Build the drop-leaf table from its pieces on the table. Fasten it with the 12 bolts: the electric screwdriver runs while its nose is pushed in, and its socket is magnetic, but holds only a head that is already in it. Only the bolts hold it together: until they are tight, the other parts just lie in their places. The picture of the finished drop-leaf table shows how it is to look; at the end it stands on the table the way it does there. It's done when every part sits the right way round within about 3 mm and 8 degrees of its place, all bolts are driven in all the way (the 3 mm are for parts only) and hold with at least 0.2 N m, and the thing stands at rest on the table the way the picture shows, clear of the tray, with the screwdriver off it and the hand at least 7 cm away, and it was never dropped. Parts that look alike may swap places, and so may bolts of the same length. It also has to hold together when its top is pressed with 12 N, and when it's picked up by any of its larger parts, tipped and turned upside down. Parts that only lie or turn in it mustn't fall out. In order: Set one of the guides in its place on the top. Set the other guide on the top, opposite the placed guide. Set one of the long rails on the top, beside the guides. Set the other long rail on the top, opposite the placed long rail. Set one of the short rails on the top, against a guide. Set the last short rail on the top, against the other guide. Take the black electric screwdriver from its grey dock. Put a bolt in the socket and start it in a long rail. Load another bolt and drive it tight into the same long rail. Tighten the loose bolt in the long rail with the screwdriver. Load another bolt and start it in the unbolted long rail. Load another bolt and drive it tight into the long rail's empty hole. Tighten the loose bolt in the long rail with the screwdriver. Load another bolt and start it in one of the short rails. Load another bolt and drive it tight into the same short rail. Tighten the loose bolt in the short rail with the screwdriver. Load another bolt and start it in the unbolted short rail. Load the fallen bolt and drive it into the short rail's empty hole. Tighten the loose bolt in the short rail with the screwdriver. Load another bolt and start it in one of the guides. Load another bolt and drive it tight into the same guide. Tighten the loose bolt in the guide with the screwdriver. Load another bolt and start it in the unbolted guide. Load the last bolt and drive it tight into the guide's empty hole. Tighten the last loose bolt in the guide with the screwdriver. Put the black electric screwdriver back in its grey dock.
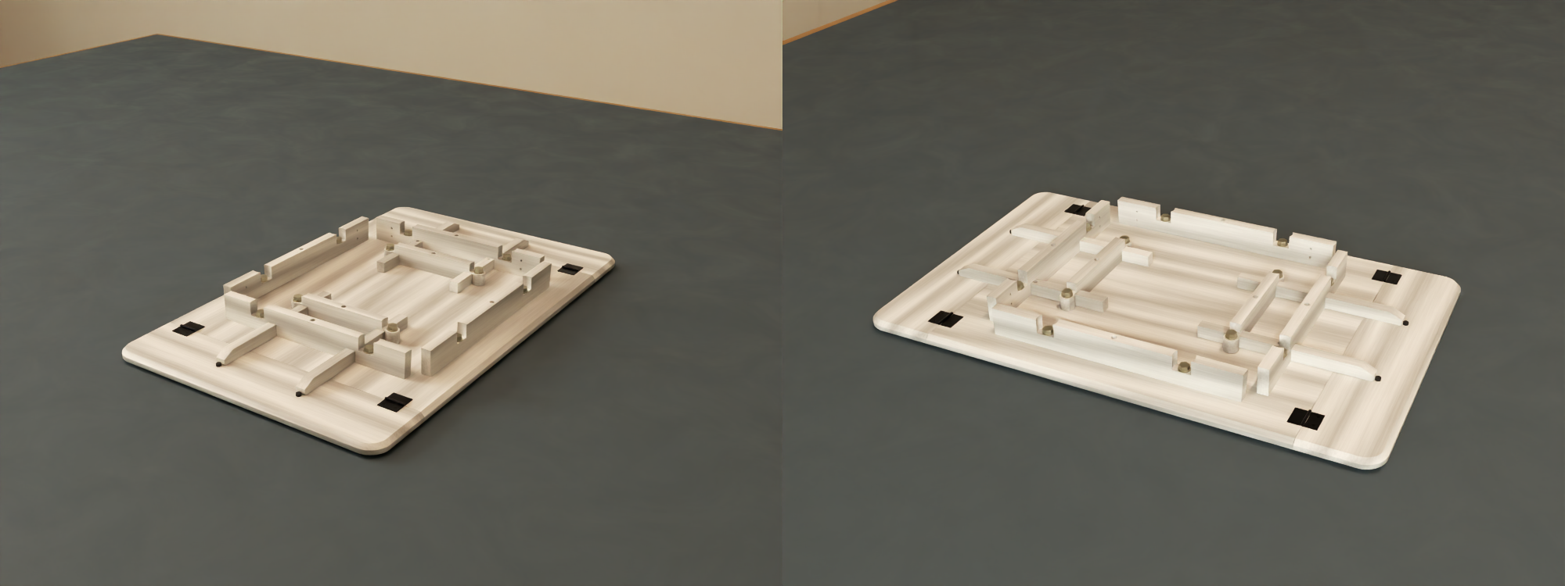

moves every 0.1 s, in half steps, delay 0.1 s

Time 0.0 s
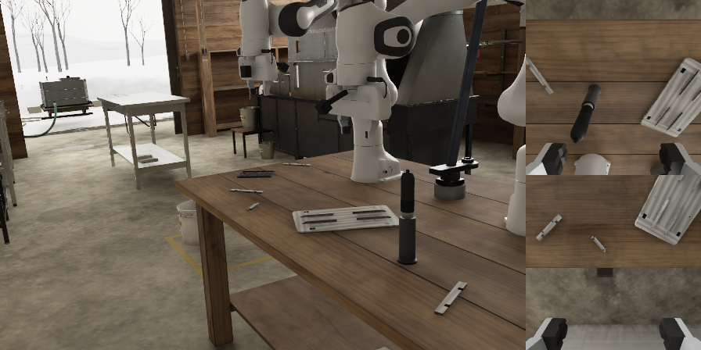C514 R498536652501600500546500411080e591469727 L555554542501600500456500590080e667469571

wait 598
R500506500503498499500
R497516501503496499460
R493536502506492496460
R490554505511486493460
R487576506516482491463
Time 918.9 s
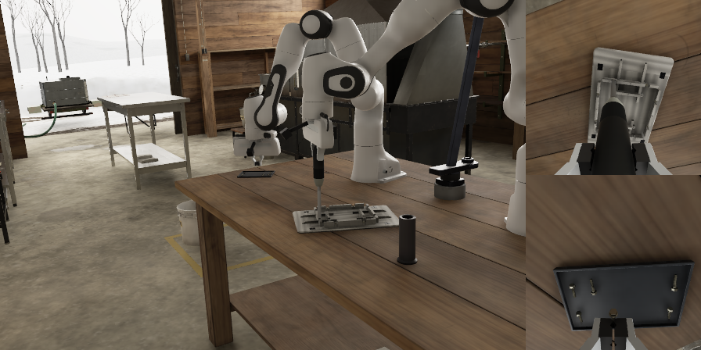C514 R490622775500600500403500525002e557482751 L538581606497600499484501599032e643477577

hold
hold
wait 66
R501500496
R504500489496498499500 L499492502
R512498474490496498500 L500486506
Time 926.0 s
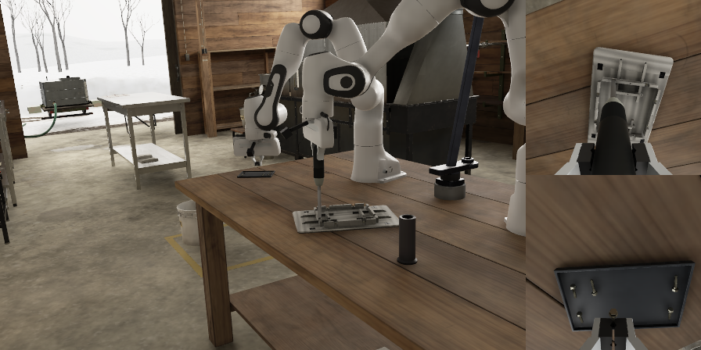C514 R490622775500600500403500525002e557482751 L538580606497600499484501599032e643477577

R519494454479494499500 L499476521
R527492433473492498500e527486512 L497470537
R535490417465492496500 L496462558
R538488408461490496500 L494460573500502500500
R541488402458490497500 L492460585
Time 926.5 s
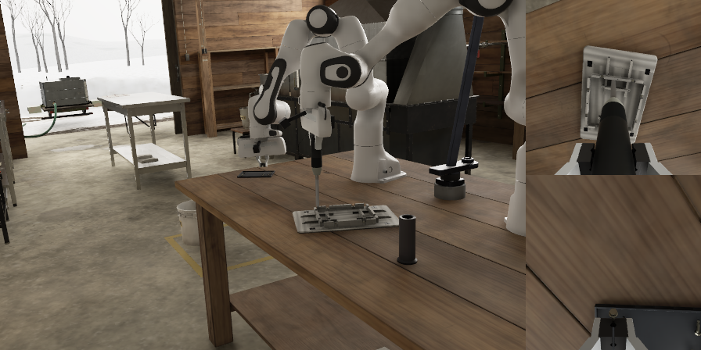C514 R497620758502597477402507518002e562479752 L537573616497600499484501599032e644477579

R541486402458490497500 L493460589500504500500
R541486402458490497500 L492460591
R538484403458490499500 L492460591
R540486404458490499500 L493462593503502499500
R539484406457492501500 L492460595
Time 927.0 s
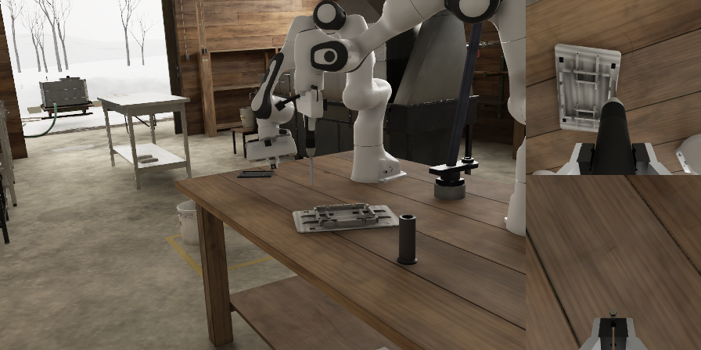C514 R508616733507583444401511505002e567476750 L535563640498600499486501599032e640480585

R540484404457492501500 L491460595500504500500
R540484404457492501500e493506512 L491464593
R540484404457492501500 L493472583
R540484404456494503500 L495482566
R540484404456494503500 L496498545502502501500
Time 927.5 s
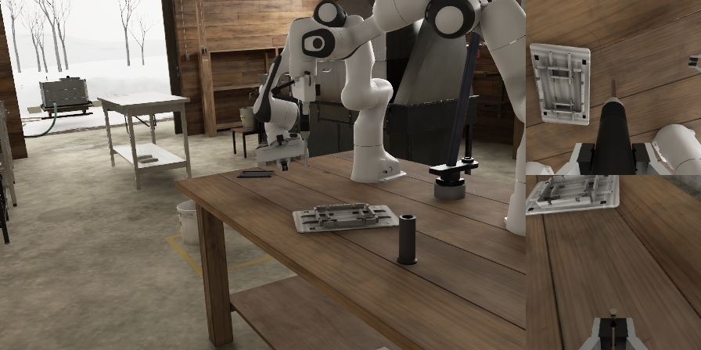C514 R518612707510557418401509494002e566477751 L533554663498600499488501599032e632487593

R542484405456494503500 L497508526
R542484405458496504500 L498512510
R539484406460498504500e456540539 L499508502
R535488411464498504500
R529494421471498502500 L500502500
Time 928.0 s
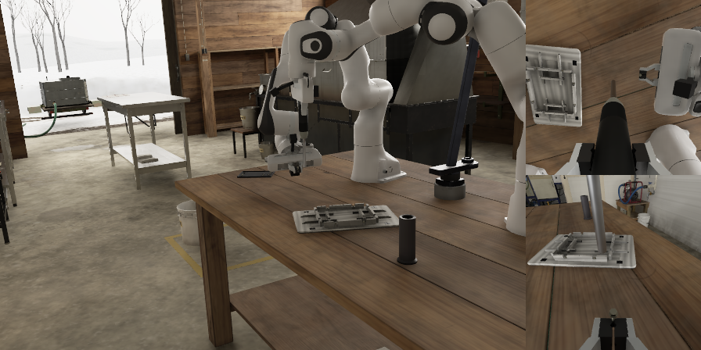C514 R529608682512524404401501488002e557484757 L533556669498600499489500599032e629490596

R521498433483498500500
R513502447491500501500
R507502464
R503502480
R501500492
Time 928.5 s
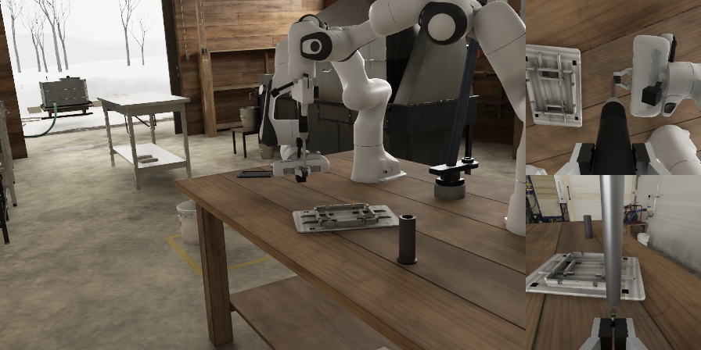C514 R533608668512513402401498487002e548492760 L533556669498600499489501599032e629490596

hold
hold
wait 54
L501504498
L501508498
hold
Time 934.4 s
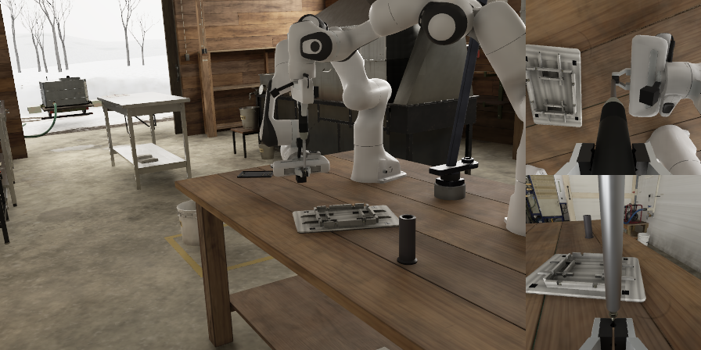C514 R533608668512513402401498487002e548492760 L533557668498600499489500599032e629490596

hold
hold
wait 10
L500502500
L500510500
L498516499
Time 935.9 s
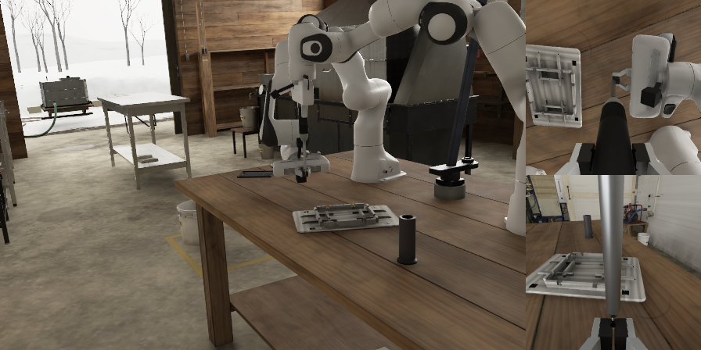C514 R533608668512513402401498487002e548492760 L533558668498600499489500599032e629490596

L498518499
R501498498 L501518498498500499500
hold
hold
hold
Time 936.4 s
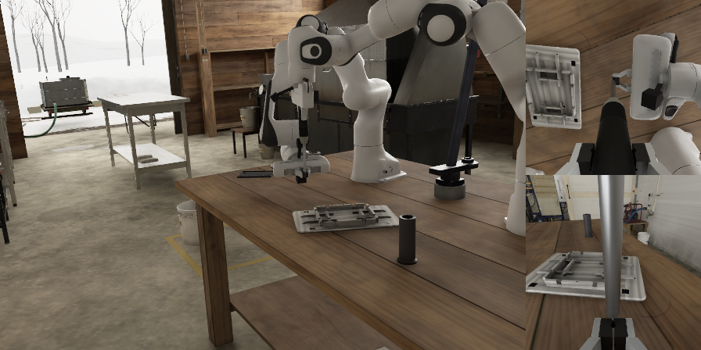C514 R533608668512514402401499487002e547492760 L532560668498600499489501599032e629491596

L500504500
L502496501
L500494500
L500496500
hold
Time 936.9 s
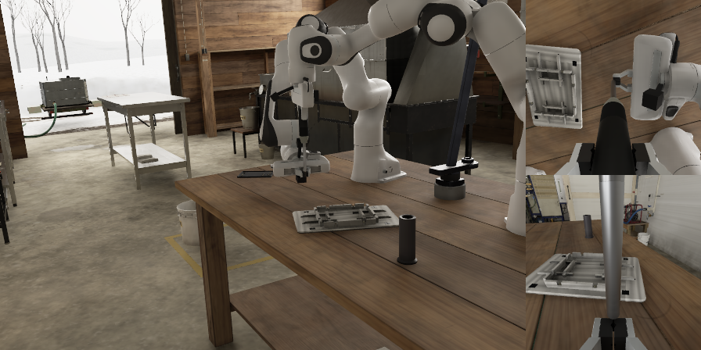C514 R533608667512513402401498487001e547492760 L532560668498600498489501599032e629491596

hold
hold
hold
hold
hold
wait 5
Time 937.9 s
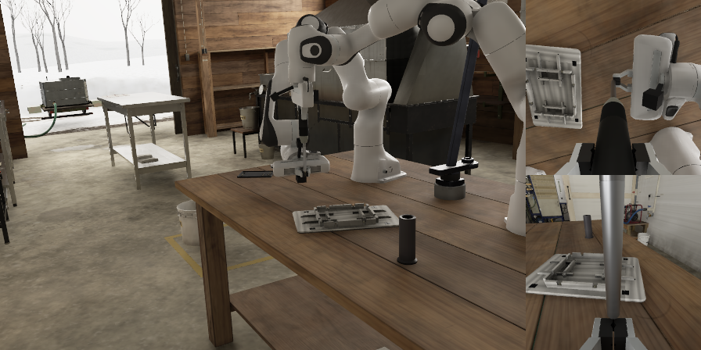C514 R533608668512513402401498487001e547492760 L532560668498600499489501599032e629491596

hold
hold
hold
hold
hold
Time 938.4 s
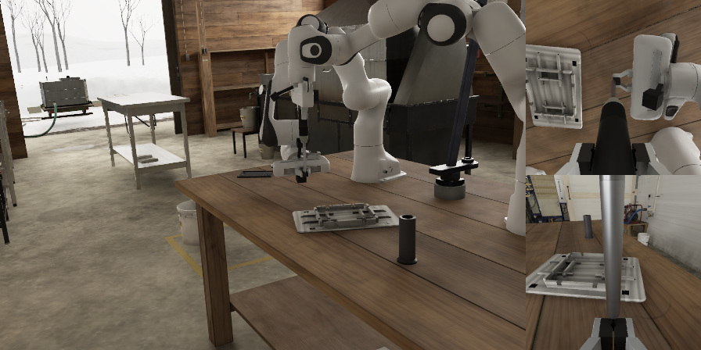C514 R533608668512513402401498487001e547492760 L532560668498600499489501599032e629491596

hold
hold
hold
R500500500500500500514
R500500500500500500512
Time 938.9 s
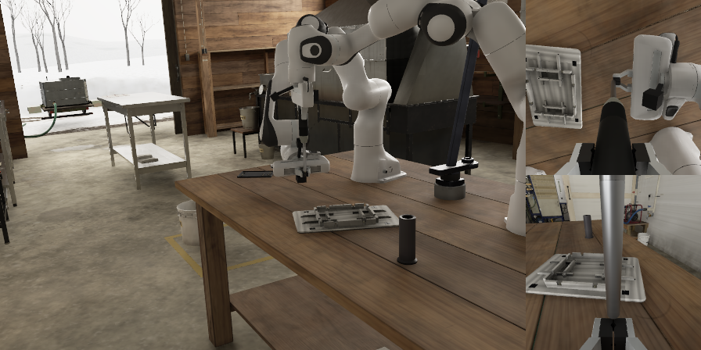C514 R533608668512513402401498487002e547492760 L532560668498600499489501599032e629491596

hold
hold
hold
hold
hold
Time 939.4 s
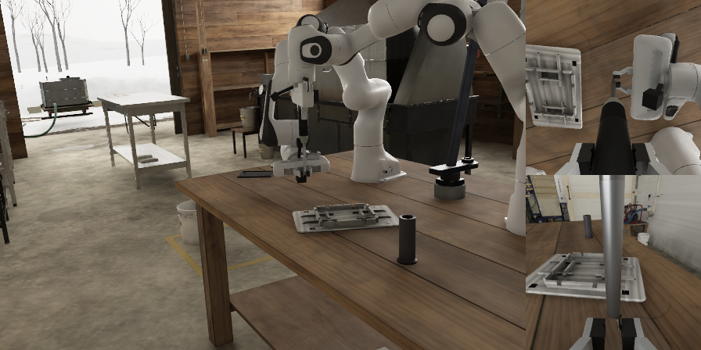C514 R533608668512513402401498487014e547492760 L532560668498600499489501599032e629491596

L502494501
R500500504 L502490501
R500498513 L500480500
R496498522 L500474500
R494496534502498505500 L500472500
R493494547505496515496 L500478500
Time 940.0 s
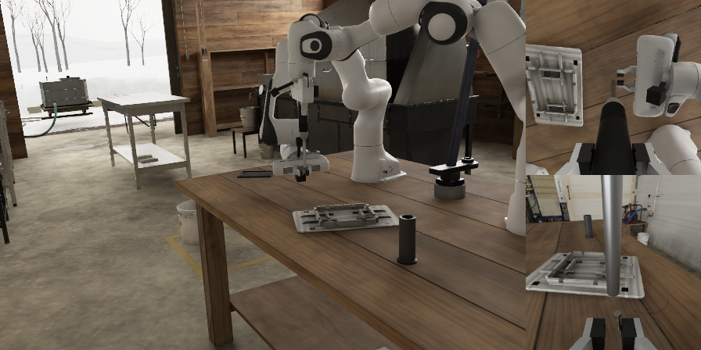C514 R532608671512513402401498487014e549491760 L533555668498600499489501599032e629490596

R490490556510494529500 L500486500
R486486561516490544500 L500492500
R482486566521482559500 L507498494
R478486571526478569500 L516504485
R475486574527472572500 L535510470
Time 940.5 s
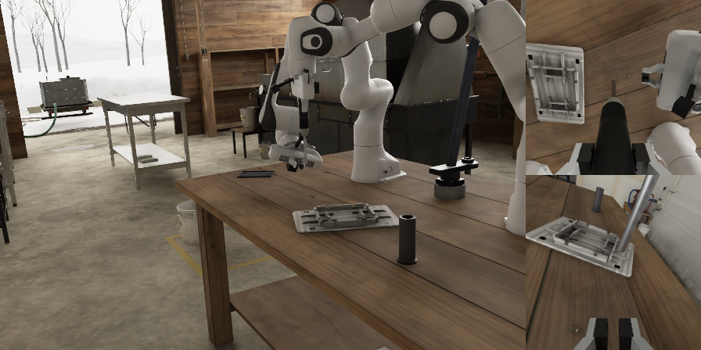C514 R529605687513532406411463475009e562480754 L534553667498600499489501599032e630489596

R475488578527468570500 L550518457
R475490580526464567500 L565522445
R471492583527460565500 L575524436
R467494584528456562500 L578526433
R466498586530452558500 L576528434
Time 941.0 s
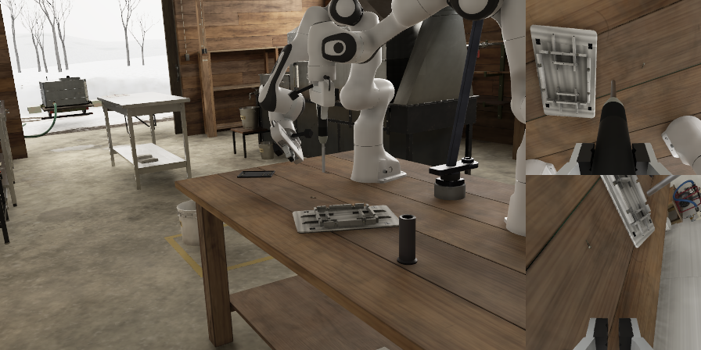C514 R522602709511561422462430440009e579471738 L549559654497600499489501599032e644478589

R466502587530448556500 L576528434
R462504591531446554500 L577526435
R460508590531442548500 L577526435
R461514588531440543500 L572528437
R462520586532438540500 L561530446
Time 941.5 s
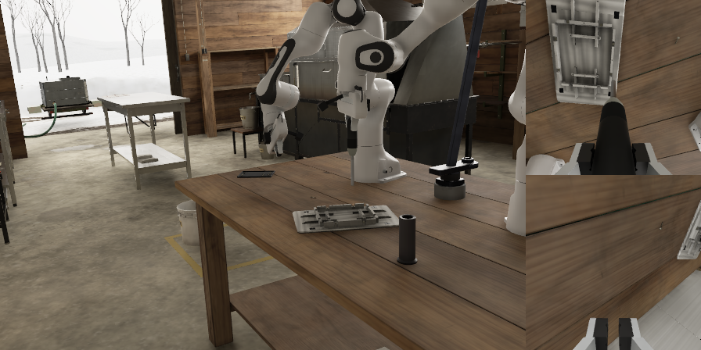C514 R512603733508584446531447421009e582470736 L570567637497600499489500599032e666470584

R463524589533436538500 L545532459
R462530586533432531500 L528534476
R461534584535432528500e468518565 L514532490500500500500
R460542579534430523500 L505524498
R461546577534432519500 L501514498
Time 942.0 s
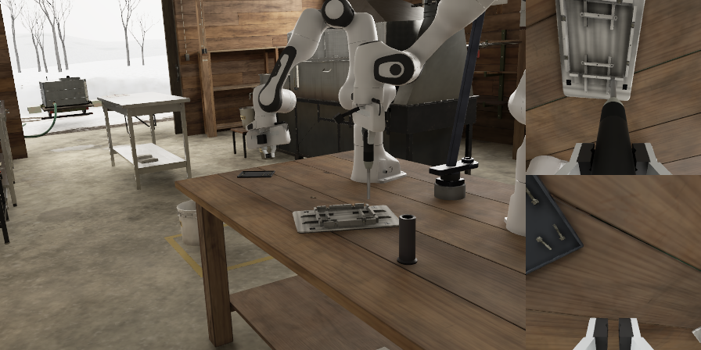C514 R502610756504597478585485450009e576473748 L579576629497600499489500599032e675469583

R468552565529442513500 L501508498
R473554550524454511500
R484552531515468506500
R492546516508484503500
R496534505504494501500
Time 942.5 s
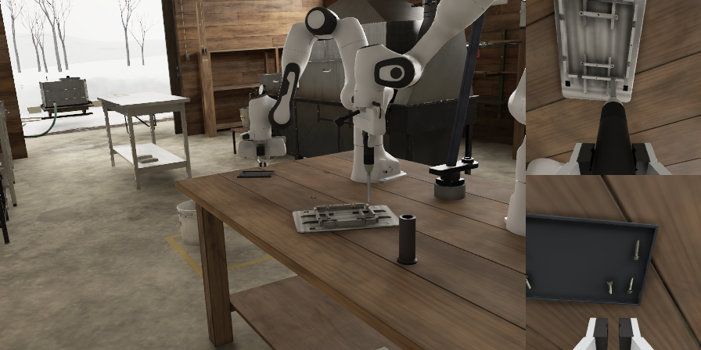C514 R495623770501600499600499490009e564481761 L579578629497600499489500599032e674469584

R500524500
hold
hold
hold
hold
hold
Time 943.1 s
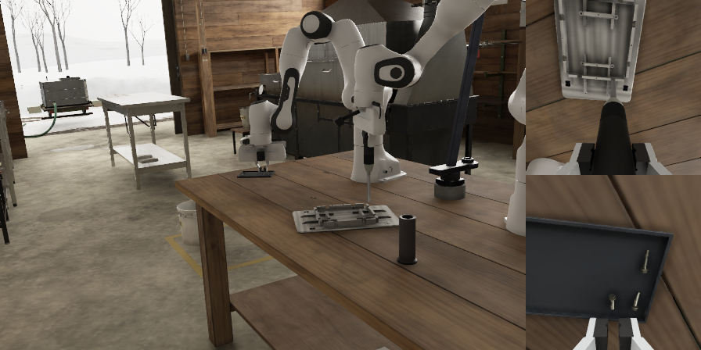C514 R495627770500600500600500491009e560484763 L579578629498600499489500599032e673469584

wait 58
L500500500
L498504499
L499508497
hold
hold
hold
hold
hold
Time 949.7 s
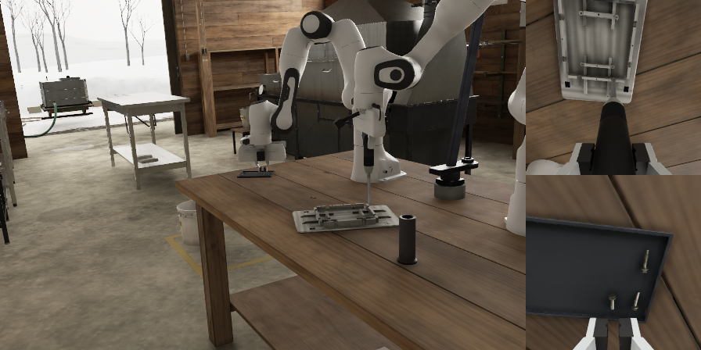C514 R495627770500600500600500491009e560484763 L579579628498600499489500599032e673469584

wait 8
L500500500
L500504500
L500506500
L500504500
L500504500
L500506500
L500506500
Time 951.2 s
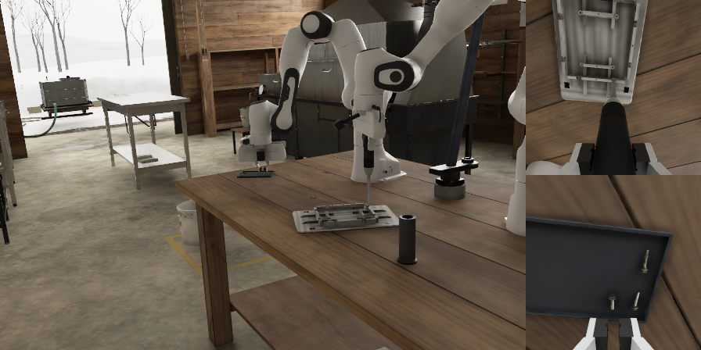C514 R495627770500600500600500491009e560484763 L579580628498600499489501599032e672469584

L499504502
L500504500
L500504500
hold
hold
